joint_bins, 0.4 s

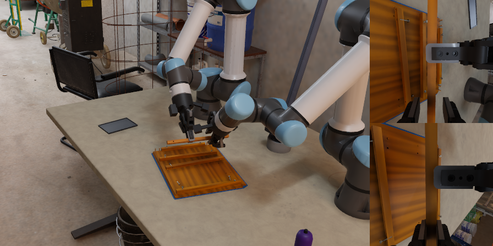R joints 12 4 140 168 51 35, 419 -52 900, 18 68 -71, 18 69 71, 12. L joints 19 4 131 139 45 5, 362 -2 906, -18 -68 -71, -18 -68 71, 31. Camera 1157 988 1547, -51 -75 -43, -83 55 4

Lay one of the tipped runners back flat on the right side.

128 128 128 128 128 128 0 130 131 127 131 129 130 92
